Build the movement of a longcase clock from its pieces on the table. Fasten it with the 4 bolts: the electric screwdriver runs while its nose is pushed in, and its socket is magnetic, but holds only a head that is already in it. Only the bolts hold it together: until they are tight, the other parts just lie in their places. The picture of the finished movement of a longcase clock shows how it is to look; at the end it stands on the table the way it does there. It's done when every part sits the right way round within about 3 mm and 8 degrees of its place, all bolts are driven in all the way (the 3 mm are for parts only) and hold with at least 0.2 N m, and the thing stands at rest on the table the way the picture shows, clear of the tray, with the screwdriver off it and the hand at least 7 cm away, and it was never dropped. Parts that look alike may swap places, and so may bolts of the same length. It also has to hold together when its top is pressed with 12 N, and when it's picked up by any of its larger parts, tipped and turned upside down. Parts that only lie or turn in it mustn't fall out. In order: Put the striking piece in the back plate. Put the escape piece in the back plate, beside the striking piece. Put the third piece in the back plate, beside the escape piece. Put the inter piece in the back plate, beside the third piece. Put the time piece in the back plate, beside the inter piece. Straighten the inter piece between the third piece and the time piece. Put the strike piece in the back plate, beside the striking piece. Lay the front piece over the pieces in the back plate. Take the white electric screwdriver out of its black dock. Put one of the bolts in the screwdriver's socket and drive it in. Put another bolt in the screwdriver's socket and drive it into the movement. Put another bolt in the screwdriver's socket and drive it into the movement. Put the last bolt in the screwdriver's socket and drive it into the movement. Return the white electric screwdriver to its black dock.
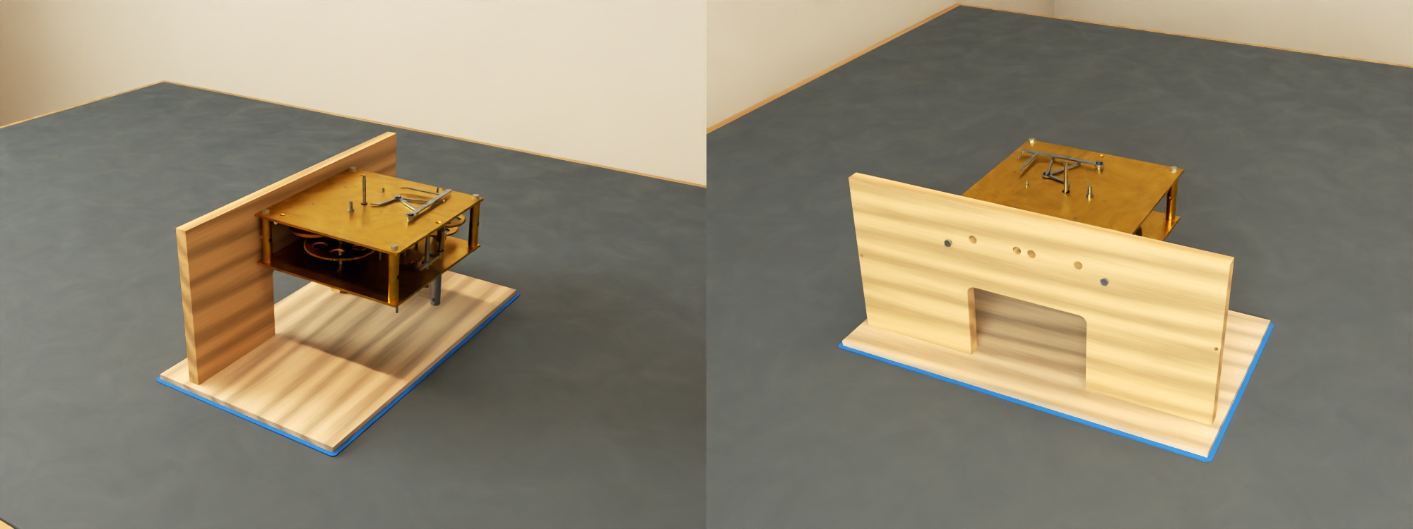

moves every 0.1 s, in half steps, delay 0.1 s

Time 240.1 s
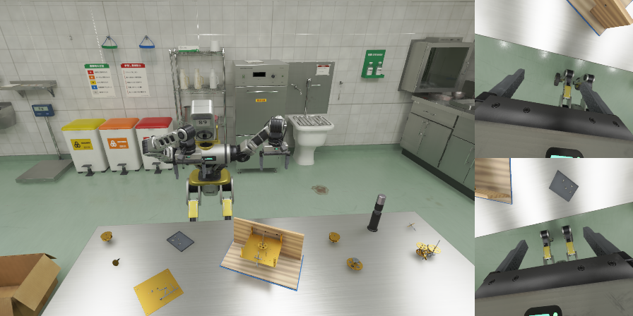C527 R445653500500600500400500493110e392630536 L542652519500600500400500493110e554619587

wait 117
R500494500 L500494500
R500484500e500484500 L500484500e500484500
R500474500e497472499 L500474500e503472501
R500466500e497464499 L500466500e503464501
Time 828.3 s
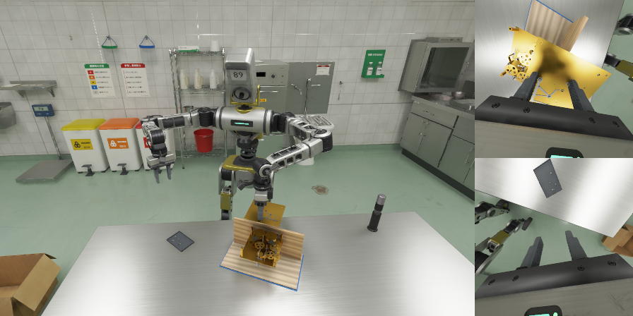C527 R412659504500600500420500440045e383613569 L523674459501600500514499599061e586604493

L485524420
L486524434e442516489
L490522457
L495518477499500498500
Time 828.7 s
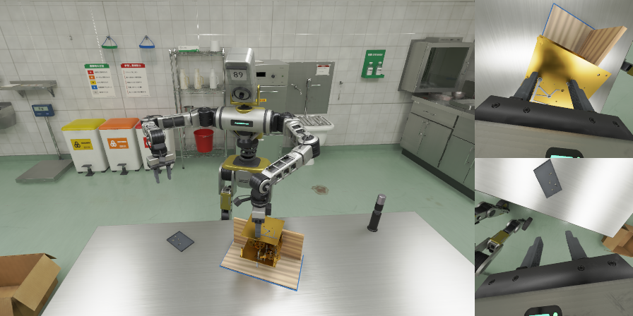C527 R412659503500600500420500440045e383613569 L519680443501600501514499599061e573610490

L498516489
L500518496
L499514498
hold
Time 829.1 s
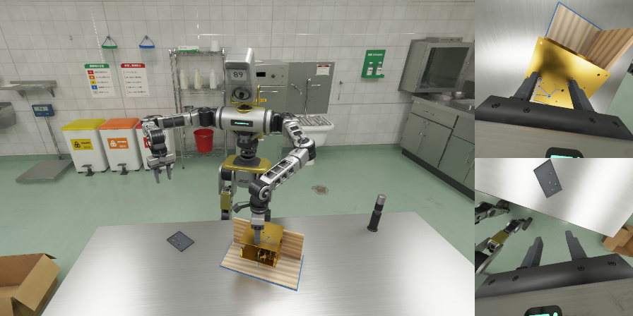C527 R412659503500600500420500440045e383613569 L519685441501600501514499599061e569613490

hold
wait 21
L500498500
L500502500
L500504500
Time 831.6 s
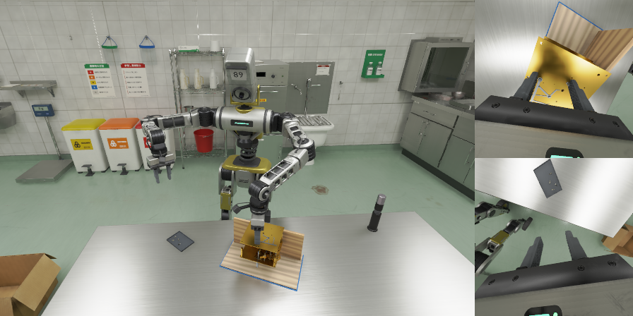C527 R412659504500600500420500440045e383613569 L519685440501600500514499599061e568613490

L501504502
L499502503
hold
L500500500
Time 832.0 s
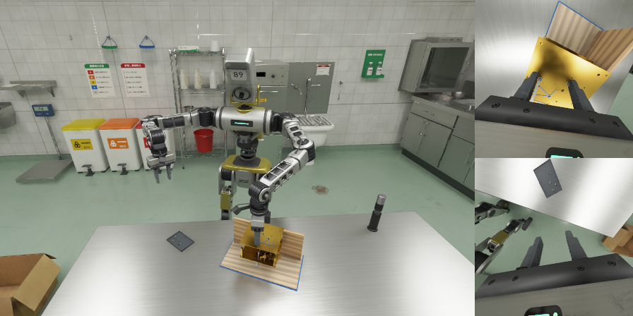C527 R412659504500600500420500440045e383613569 L519687441501600501514499599061e568614490

L500502500
hold
hold
L500498500
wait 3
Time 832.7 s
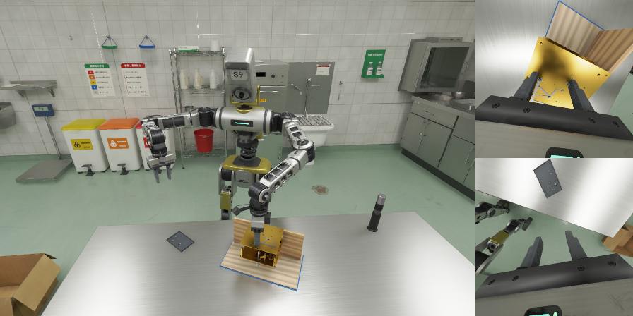C527 R412659503500600500420500440045e383613569 L519688441501600500514499599061e568614490

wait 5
L498496501498502501500
L498496501494502501500
L500496500490500503500
L500496500487500506500
L500496500485500507500
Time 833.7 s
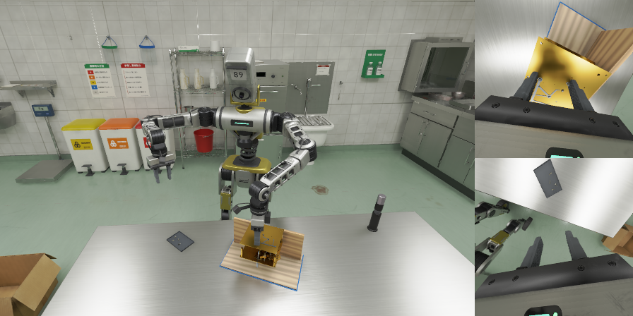C527 R412659504500600500420500440045e383613569 L519687441500600496515504599061e571614490

L500496500487500506500
L500498500492500502500
L499502503496500500500
L498504501
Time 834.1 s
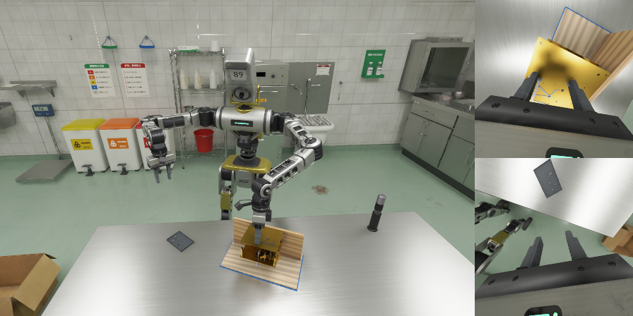C527 R412659504500600500420500440045e383613569 L519687441496599487515514598061e576613491

L498504501
L500504500503500501500
L500504500
L500502500502500499500
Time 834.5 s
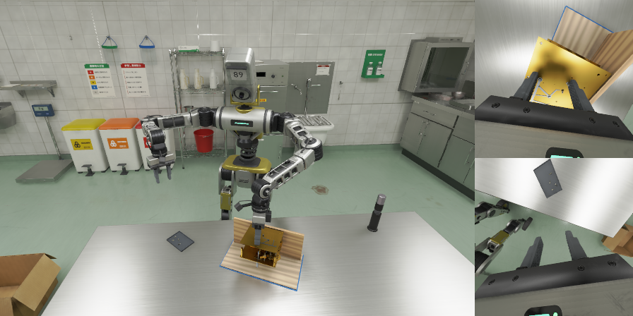C527 R412659504500600500420500440045e383613569 L519688441496599486515514598061e576613491

hold
hold
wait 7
L500498500
L500502500503500498500
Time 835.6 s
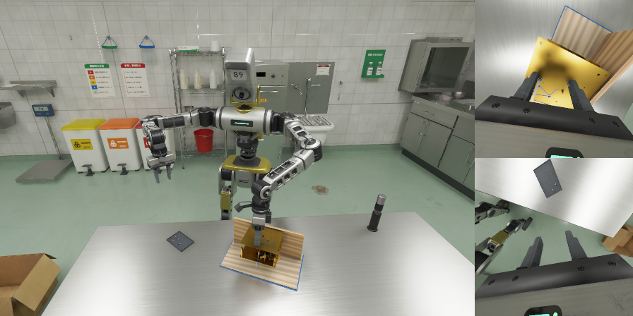C527 R412659504500600500420500440045e383613569 L519689441496599487515513598061e576614491

L498506501507500496500
L498506501507500496500
L498504501508500498500
L500504500508500498500
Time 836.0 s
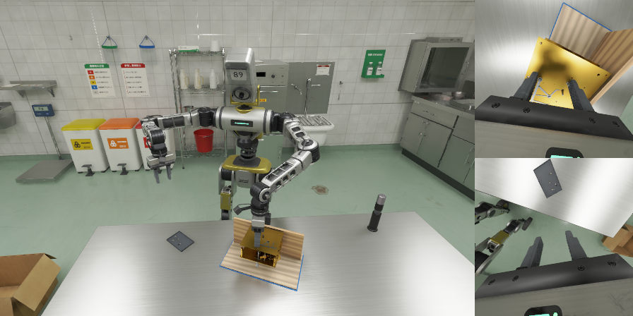C527 R412659503500600500420500440045e383613569 L519690441498600492515508599061e573615490

L498506501508500498500
L498506501508500498500
L498504501508500498500
L498502501
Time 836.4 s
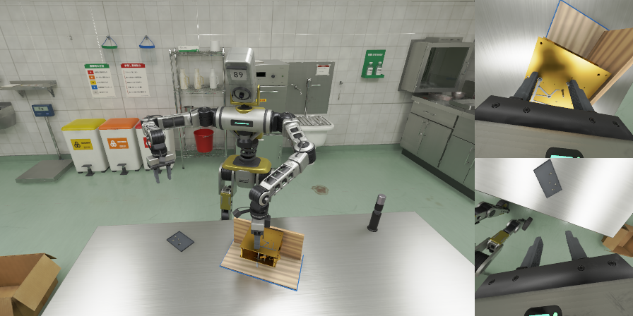C527 R412659503500600500420500440045e383613569 L519692441500600498515502599061e569617490

L500502500502500499500
hold
L500502500
hold
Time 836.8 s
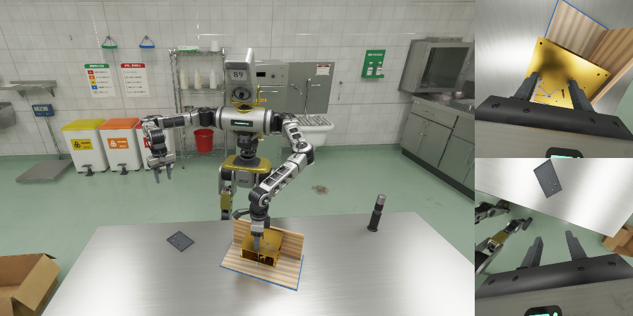C527 R412659503500600500420500440045e383613569 L519693441501600500515500599061e567617490

L498500501
L498502501
L500504500
L500506500
Le496498500
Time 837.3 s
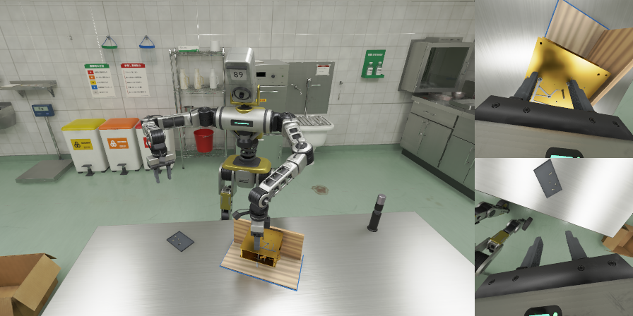C527 R412659504500600500420500440045e383613569 L519693441501600500515500599061e567618490

hold
hold
hold
hold
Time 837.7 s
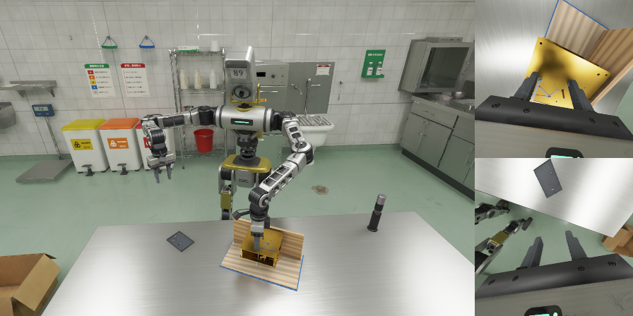C527 R412659504500600500420500440045e383612569 L519693441501600500515500599061e567617490

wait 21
L500504500
hold
hold
L500500500
L500496500
L499494503
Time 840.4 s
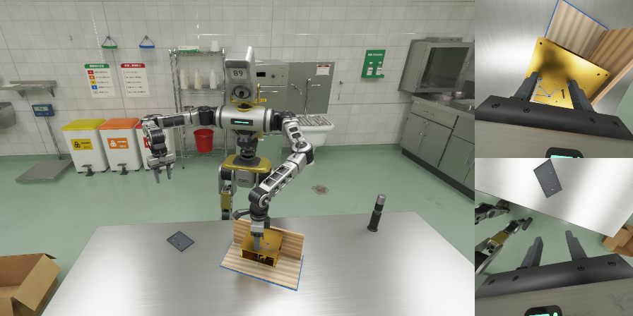C527 R412659504500600500420500440045e383612569 L519693441501600500515500599061e567617490

L498494504
L498498504502500499500
L498500504
L498504504
